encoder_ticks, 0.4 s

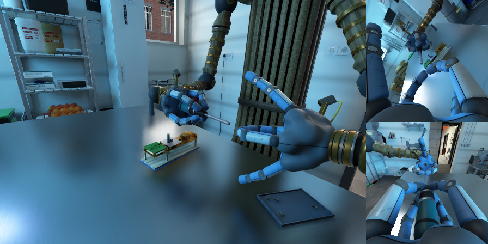R joints 24 9 -39 85 92 -76 44, 585 128 205, -1 100 -6, 74 -3 -67, 24, tips 0 -21 178, 21 0 178, -1 23 178, -23 -1 178. L joints 76 30 -70 72 108 -101 -14, 573 285 190, -1 -99 -15, -99 3 -11, 0, tips 0 9 163, 135 0 167, 0 -10 163, -134 0 167. Torso joints 473. Base. Camera 945 519 345, -57 -76 -32, -80 60 1
2319,2149,1606,3011,3092,1186,2554,24,0,-21,178,21,0,178,-1,23,178,-23,-1,178,2908,2393,1252,2871,3282,900,1887,0,0,9,163,135,0,167,0,-10,163,-134,0,167,473,0,0,2048

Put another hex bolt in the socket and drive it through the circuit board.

2314,2139,1611,2997,3124,1191,2555,9,2,7,160,-18,0,149,0,-16,150,16,0,149,2864,2397,1285,2800,3363,878,1929,0,0,7,162,135,0,166,0,-7,161,-134,0,166,474,0,0,2048
